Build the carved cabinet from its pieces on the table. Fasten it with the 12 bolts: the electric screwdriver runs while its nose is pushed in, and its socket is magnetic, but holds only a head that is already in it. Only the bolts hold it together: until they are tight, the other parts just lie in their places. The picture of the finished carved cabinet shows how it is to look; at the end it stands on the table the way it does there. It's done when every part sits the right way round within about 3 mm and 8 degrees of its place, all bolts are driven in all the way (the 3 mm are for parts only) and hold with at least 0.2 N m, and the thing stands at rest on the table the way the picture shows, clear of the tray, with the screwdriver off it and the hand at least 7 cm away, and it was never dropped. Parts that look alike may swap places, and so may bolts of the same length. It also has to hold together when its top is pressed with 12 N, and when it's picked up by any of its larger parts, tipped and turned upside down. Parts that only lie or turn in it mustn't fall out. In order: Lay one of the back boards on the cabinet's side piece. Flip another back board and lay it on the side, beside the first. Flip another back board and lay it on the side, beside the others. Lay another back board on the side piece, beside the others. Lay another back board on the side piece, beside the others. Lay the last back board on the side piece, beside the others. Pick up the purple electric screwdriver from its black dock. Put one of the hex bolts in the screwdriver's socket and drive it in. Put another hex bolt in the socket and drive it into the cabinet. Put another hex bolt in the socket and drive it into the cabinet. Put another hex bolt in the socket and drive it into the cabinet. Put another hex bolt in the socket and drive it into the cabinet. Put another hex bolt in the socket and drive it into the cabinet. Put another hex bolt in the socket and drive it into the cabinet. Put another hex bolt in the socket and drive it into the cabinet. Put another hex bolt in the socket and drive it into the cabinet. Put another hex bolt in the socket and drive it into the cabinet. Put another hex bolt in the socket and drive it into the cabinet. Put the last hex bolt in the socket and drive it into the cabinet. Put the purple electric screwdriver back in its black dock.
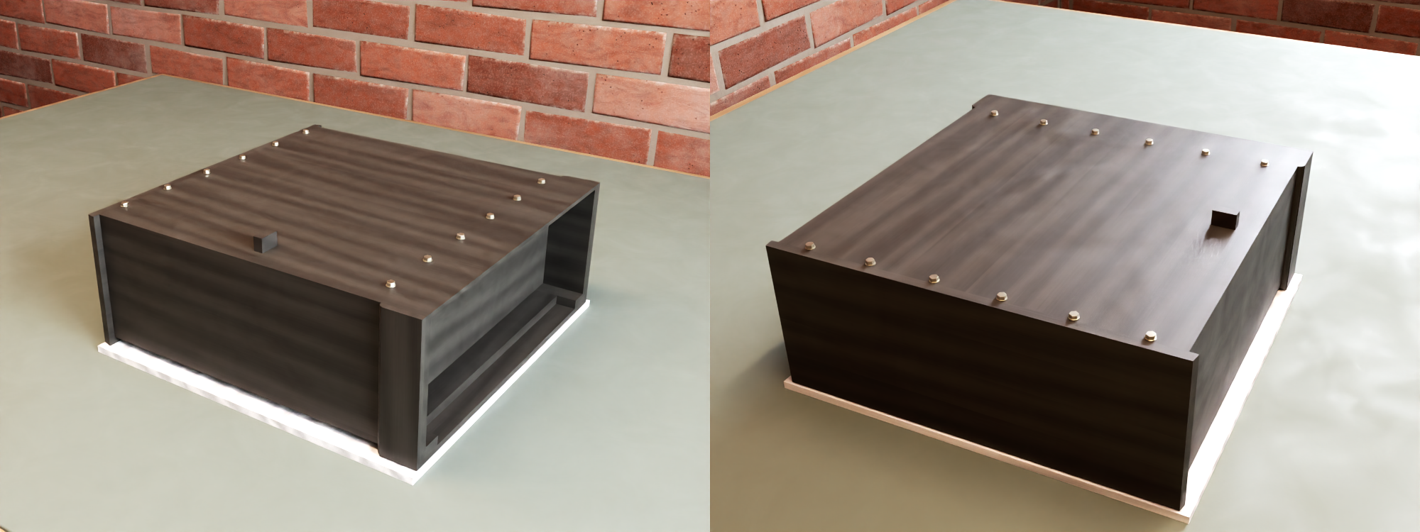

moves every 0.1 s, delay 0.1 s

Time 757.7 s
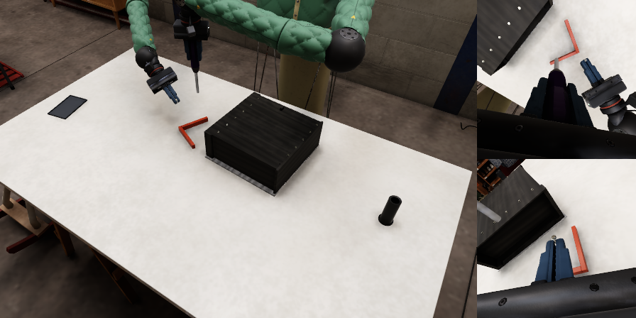C546 R442715529557547433419524447002e387663688 L461668528500600500401500512027e574627472

R530492494487492508500
R527494495491495505500
R520495497495497503500
R511497499
hold
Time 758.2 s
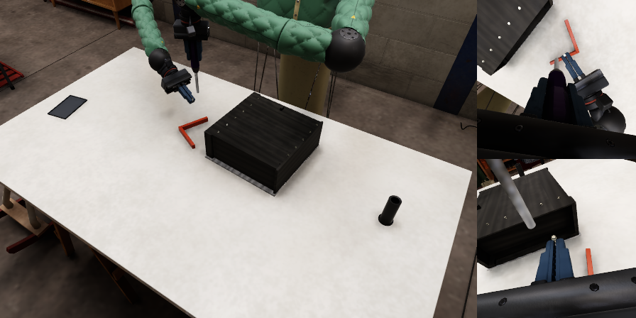C546 R456713526561541432425500433002e389669684 L461668528500600500401500512027e573627473

hold
hold
R502498500
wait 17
L501499500
L498501498
L495504496
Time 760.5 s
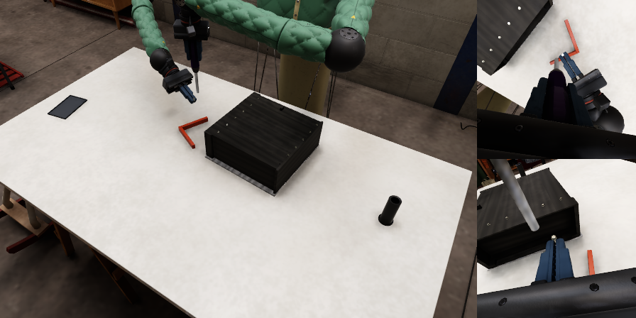C546 R457712526561541432426500433002e389669683 L461668528500600500401500512027e573627473

L492505495
L493504496
L495503497
L499503499
L501502500
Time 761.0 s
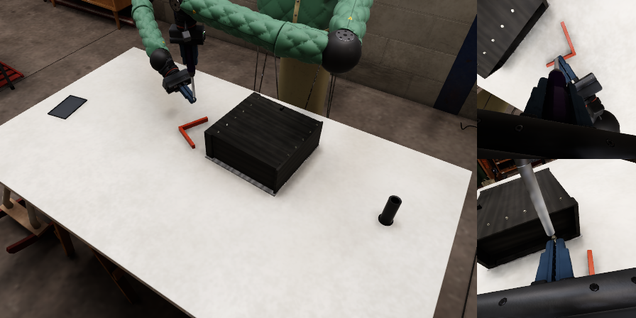C546 R457712526561541432426500433002e389669683 L457671526500600501401500512027e571629473

L501501501
L501501501
L502501500
hold
L502499500
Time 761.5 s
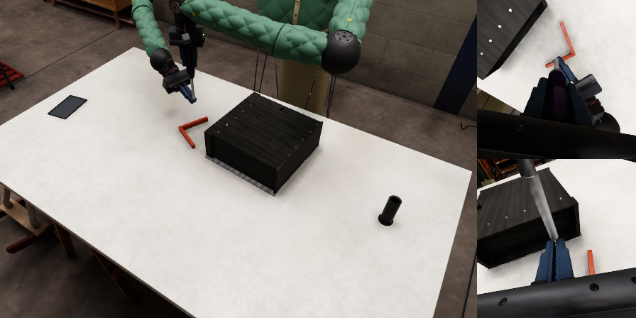C546 R457712526561541432426500433002e389669683 L457673526500600500401500512027e571630473

hold
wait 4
L502498500
L503497501
hold
L502499501
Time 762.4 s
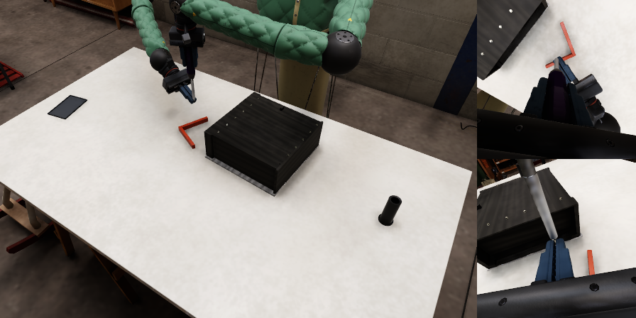C546 R457712526561541432426500433002e389669683 L457673526500600500401500512027e572630473

L502499500
hold
hold
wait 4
L502498501500494500500
L502498501500485500500
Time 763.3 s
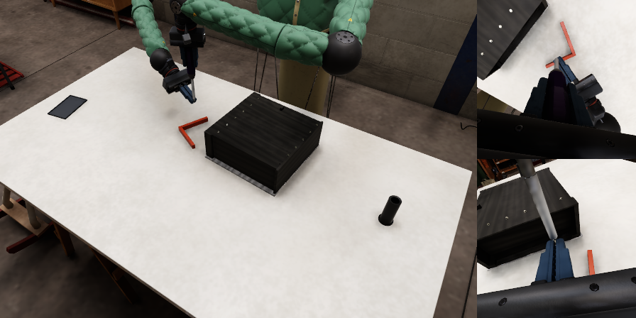C546 R457712526561541432426500433002e389669683 L457673526499600501401499512027e572630473

L502498500500477500500
L501498500500473500500e496502502
L501499500500471499500
L501499501500470499500
L502499501500470500500
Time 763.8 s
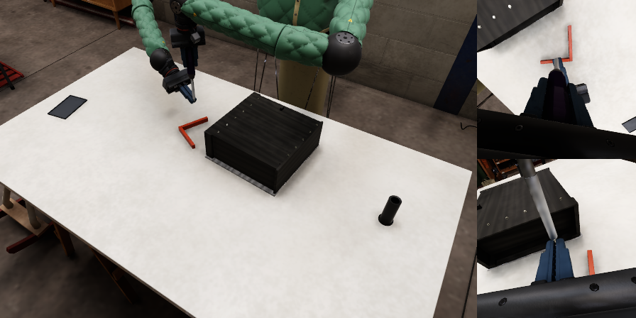C546 R457712526561541432426500433002e389669683 L457673526499600501403500474027e572631474

L502497501500471500500
L502497501500471500500
L501497501500471499500e495503501
L501497501500472499500
L501498500500474500500
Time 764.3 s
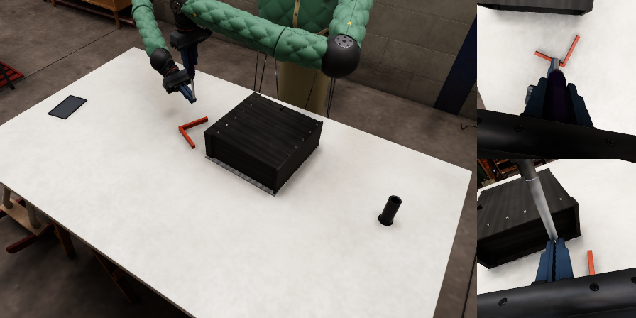C546 R457712526561541432426500433001e389669683 L458673526499600500430499428027e572633474

L501497500500481500500
L502498500501491500500
hold
hold
hold
